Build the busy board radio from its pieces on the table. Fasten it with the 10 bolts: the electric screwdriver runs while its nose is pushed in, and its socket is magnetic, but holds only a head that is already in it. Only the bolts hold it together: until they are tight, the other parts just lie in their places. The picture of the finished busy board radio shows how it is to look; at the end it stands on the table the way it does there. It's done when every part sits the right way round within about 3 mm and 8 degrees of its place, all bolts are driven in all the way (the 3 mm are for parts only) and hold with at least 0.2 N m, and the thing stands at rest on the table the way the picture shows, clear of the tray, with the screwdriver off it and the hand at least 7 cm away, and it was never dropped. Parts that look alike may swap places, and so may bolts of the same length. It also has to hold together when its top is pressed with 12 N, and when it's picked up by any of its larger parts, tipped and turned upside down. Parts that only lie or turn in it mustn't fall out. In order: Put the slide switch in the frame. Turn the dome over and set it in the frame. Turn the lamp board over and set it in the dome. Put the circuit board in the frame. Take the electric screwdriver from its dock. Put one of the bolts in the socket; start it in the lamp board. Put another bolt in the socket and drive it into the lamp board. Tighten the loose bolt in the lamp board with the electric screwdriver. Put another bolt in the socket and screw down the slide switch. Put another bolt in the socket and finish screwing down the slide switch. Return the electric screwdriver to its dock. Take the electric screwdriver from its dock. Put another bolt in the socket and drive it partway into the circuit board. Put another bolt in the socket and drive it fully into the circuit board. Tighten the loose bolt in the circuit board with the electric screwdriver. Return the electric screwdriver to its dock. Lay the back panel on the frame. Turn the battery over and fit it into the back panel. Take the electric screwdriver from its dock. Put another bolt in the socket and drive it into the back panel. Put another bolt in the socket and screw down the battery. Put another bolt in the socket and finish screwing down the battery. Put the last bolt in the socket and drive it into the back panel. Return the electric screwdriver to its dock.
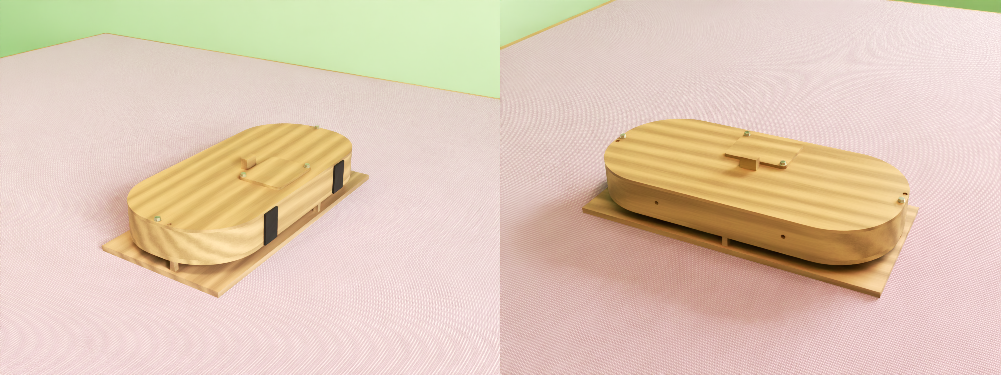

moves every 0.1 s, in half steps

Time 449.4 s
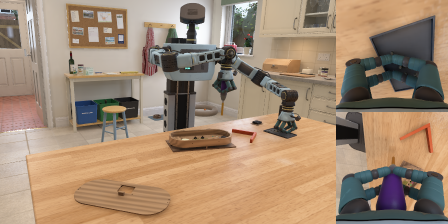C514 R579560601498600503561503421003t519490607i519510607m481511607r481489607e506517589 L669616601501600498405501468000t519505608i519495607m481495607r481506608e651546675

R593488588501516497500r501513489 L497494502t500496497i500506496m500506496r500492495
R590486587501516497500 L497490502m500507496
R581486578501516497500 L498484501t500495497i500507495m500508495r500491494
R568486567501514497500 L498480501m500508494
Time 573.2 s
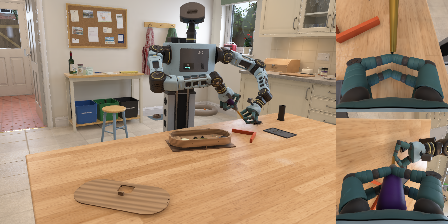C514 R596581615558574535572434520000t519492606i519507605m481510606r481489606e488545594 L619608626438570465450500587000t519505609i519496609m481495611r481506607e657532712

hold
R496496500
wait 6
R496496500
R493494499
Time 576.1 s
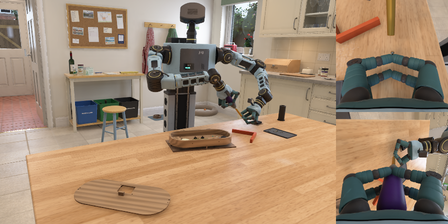C514 R593577612558574535572434520000t519492606i519507605m481510606r481489606e485543593 L619608626438570465450500587000t519505609i519496609m481495611r481506607e657532712

R512518514
R513518515
R512516514
R508508509
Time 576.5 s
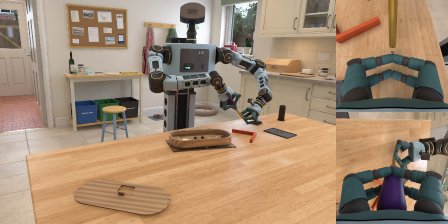C514 R595580615558574535572434520000t519492606i519507605m481510606r481489606e488545594 L619608626438570465450500587000t519505609i519496609m481495611r481506607e657532712

R503504505
hold
R498498501497498499500
R498498501480478488500
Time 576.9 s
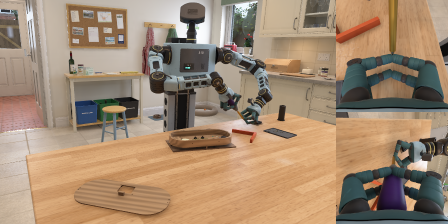C514 R596581615558574535572434520000t519492606i519507605m481510606r481489606e488545594 L619608626438570465450500587000t519505609i519496609m481495611r481506607e657532712

R498498501459452475500e499490494
R498500501442434466500
R497500499441432464500
R497498499456450474500
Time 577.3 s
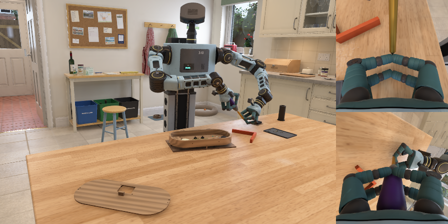C514 R596582614559574533548435559000t519492606i519507605m481510606r481489606e488544593 L619608626438570465450500587000t519505609i519496609m481495611r481506607e657532712

R498498501479474487500
R497498504514516508500
R497496504548556528500
R497496504573586544500
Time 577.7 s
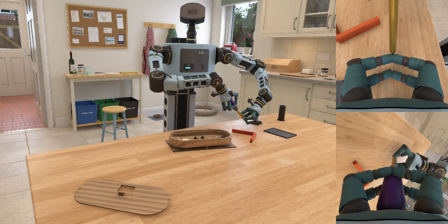C514 R596582615559574533549435558000t519492606i519507605m481510606r481489606e488544593 L619608626438570465450500587000t519505609i519496609m481495611r481506607e657532712

R497496504585598549500e506508506 Lr500497499
R497496504586600550500 Li500505497m500507494
R497498504584596547500 Lt500496497i500506496m500508493r500496498
R497498502562572536500 Lr500495498
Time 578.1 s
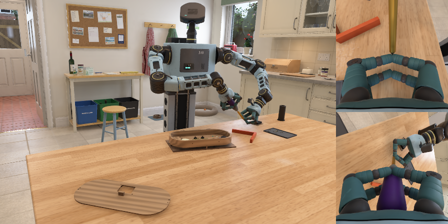C514 R596581616558573537581444485000t519492606i519507605m481510606r481489606e489546595 L619608626438570465450500587000t519505609i519496609m481495611r481506607e657532712

R497498502533538518500 Lt500495496i500507495m500509492r500495497
R498498501493492495500 Li500507494r500494497
R498498501461454476500 Lt500494496i500508494m500510491
R497500499442434466500 Lt500494495i500509493r500493496
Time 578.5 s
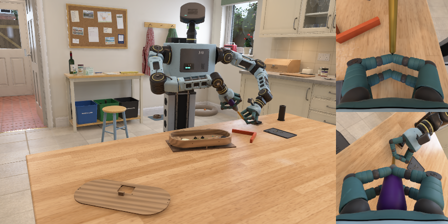C514 R597581616558573537582450471000t519492606i519507605m481510606r481489606e489546595 L619608626438570465450500587000t519505609i519496609m481495611r481505607e657532712

R497500499439432465500 Lm500511490
R498500501456450474500 Li500510492m500512489r500492495
R498498501476472486500 Lt500493495
Lt500493494i500511491m500513488r500492494
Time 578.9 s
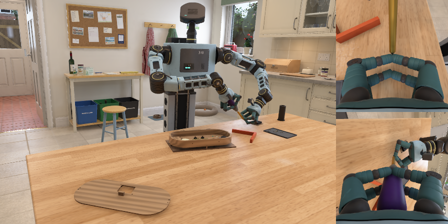C514 R596582615558574535572434519000t519492606i519507605m481510606r481489606e488545594 L619608626438570465450500587000t519505609i519496609m481495611r481505606e657532712

R498496501 Lt500492494r500491494
Lt500492493i500512490m500514487r500491493
Li500512489r500490493
Li500513489m500515486
Lt500491492i500513488m500515485r500489492
Li500514488
Li500514487r500489491
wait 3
R496496500
R494494501
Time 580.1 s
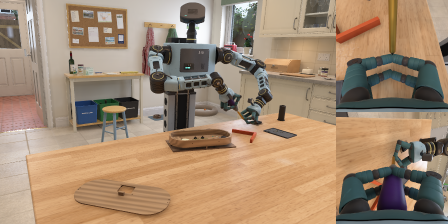C514 R596581615558574535572434520000t519492606i519507605m481510606r481489606e489545594 L619608626438570465450500587000t519505609i519496609m481496611r481505606e657532712

hold
hold
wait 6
R496498500
R493496499
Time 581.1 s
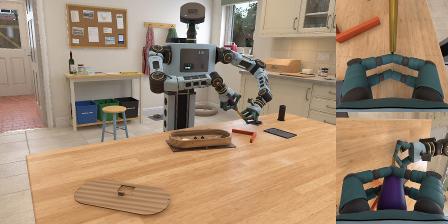C514 R596581615558574535572434520000t519492606i519507605m481510606r481489606e488545594 L619608626438570465450500587000t519505609i519496609m481496611r481505606e657532712

R491492496
R486484492
R482480489
R481478487
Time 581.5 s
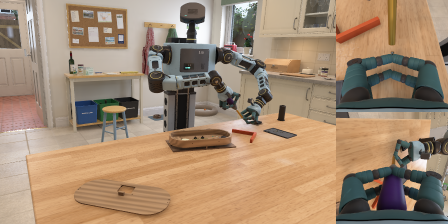C514 R594579614558573535572434520000t519492606i519507605m481510606r481489606e486545594 L619608626438570465450500587000t519505609i519496609m481496611r481505606e657532712

R482480489e488486491
R485484490
R489488492
hold
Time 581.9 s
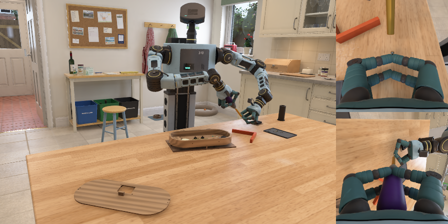C514 R592577612558574535572434520000t519492606i519507605m481510606r481489606e484543592 L619608626438570465450500587000t519505609i519496609m481496611r481505606e657532712

hold
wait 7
R500500504
R504504507
R511510512
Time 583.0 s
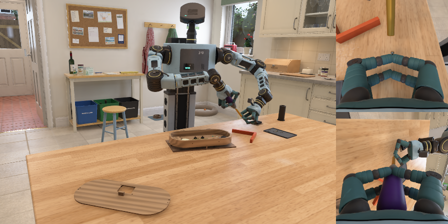C514 R592577612558573535572434520000t519492606i519507605m481510606r481489606e485543593 L619608626438570465450500587000t519505609i519496609m481496611r481505606e657532712

R518514515
R519516517
R514516517
R507510512
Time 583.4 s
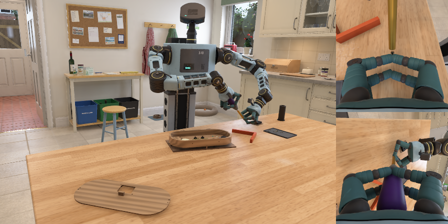C514 R596580615558574535572434520000t519492606i519507605m481510606r481489606e488544593 L619608626438570465450500587000t519505609i519496609m481496611r481505606e657532712

R502506508
hold
hold
R497498499482482489500
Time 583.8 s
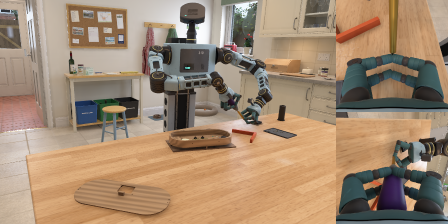C514 R596581615558574535572434520000t519492606i519507605m481510606r481489606e489545594 L619608626438570465450500587000t519505609i519496609m481496611r481505606e657532712

R497498499459454477500
R497498499443434468500
R497498499439430465500
R497498499455448473500
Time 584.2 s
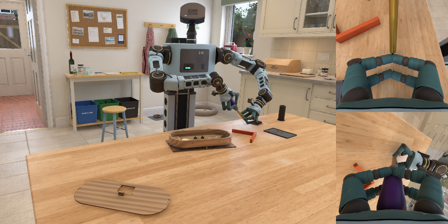C514 R597581615559574533545436563000t519492606i519507605m481510606r481489606e488544593 L619608626438570465450500587000t519505609i519496609m481496611r481505606e657532712

hold
R498496501511512508500
R497496504545552527500
R497496504572582542500e506504503
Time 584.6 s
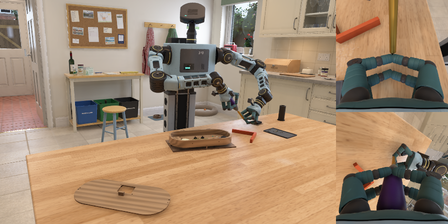C514 R597581615559574534548435559000t519492606i519507605m481510606r481489606e488544593 L619608626438570465450500587000t519505609i519496609m481496611r481505606e657532712

R497498504582598548500
R497498502586600550500
R496498505585598549500
R497496504564574537500
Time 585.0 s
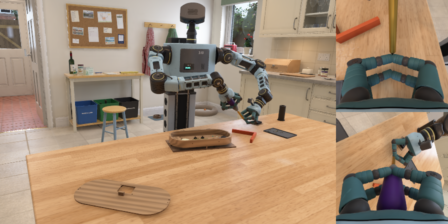C514 R597581616558573537582447478000t519492606i519507605m481510606r481489606e489546595 L619608626438570465450500587000t519505609i519496609m481496611r481505606e657532712

R497496504537542521500
R498498501496496497500
R497500499462458478500
R499500498442436466500
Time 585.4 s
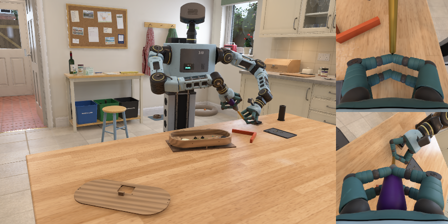C514 R597581616558573537581445482000t519492606i519507605m481510606r481489606e489546595 L619608626438570465450500587000t519505609i519496609m481496611r481505606e657532712

R500502500439430465500
R498500501455446473500
hold
R497496502490490494500
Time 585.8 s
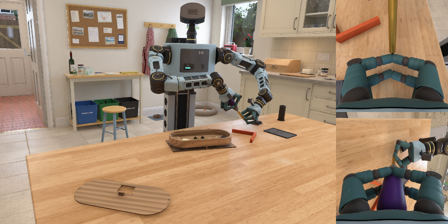C514 R597581615558573535572433520000t519492605i519507605m481510606r481489606e489546594 L619608626438570465450500587000t519505609i519496609m481496611r481505606e657532712

R497496502
R496496500
R496496500500500500500
hold
R498496501
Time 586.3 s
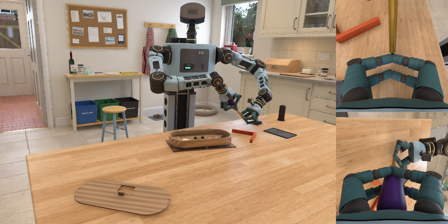C514 R596581615558574535572434520000t519492606i519507605m481510606r481489606e488545594 L619608626438570465450500587000t519505609i519496609m481496611r481505606e657532712

hold
hold
hold
hold
hold
R496496500
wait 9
R496496500
R495494498e500492496
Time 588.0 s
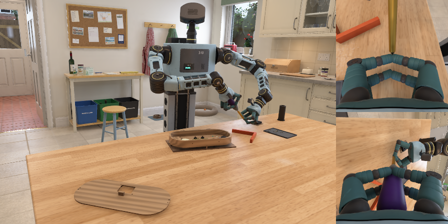C514 R596581615558574535572434520000t519492606i519507605m481510606r481489606e488545594 L619608626438570465450500587000t519505609i519496609m481496611r481505606e657532712

R491490496
R485486494
R482482492
R480480488
